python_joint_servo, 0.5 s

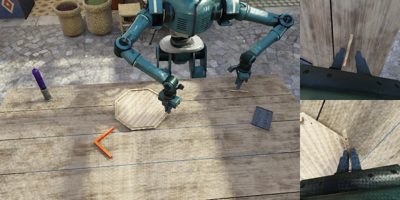R joints 82 37 -104 90 -97 71 -82, 485 -175 64, 1 0 -100, 67 74 0, 8. L joints 70 72 -100 127 -113 71 -40, 314 285 58, 0 0 -100, -99 16 0, 30. Torso joints 397. Base. Camera 1288 -352 1064, -66 6 -75, 9 100 0
right.servo_j([1.433, 0.638, -1.820, 1.577, -1.694, 1.244, -1.428])
right.gripper.move(0.008)
left.servo_j([1.220, 1.262, -1.743, 2.221, -1.979, 1.243, -0.703])
left.gripper.move(0.030)
torso.move(0.397)
base.move(0.000, 0.000, 0.000)

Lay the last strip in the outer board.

right.servo_j([1.390, 0.676, -1.823, 1.462, -1.683, 1.197, -1.551])
right.gripper.move(0.000)
left.servo_j([1.215, 1.256, -1.750, 2.209, -1.985, 1.230, -0.705])
torso.move(0.399)
